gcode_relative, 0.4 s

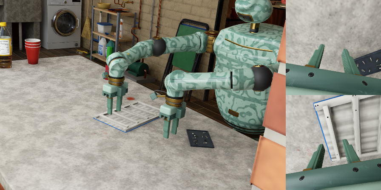R 686 -236 825, 0 0 -100, -97 -23 0, 44. L 619 50 824, 0 0 -100, -97 -23 0, 44. Base. Camera 1509 930 1415, -60 -72 -34, -78 61 9

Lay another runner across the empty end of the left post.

T2 G91 G1 X-8.6 Y27.2 Z2.4 A1.6 B2.5 C-2.6 S50.1
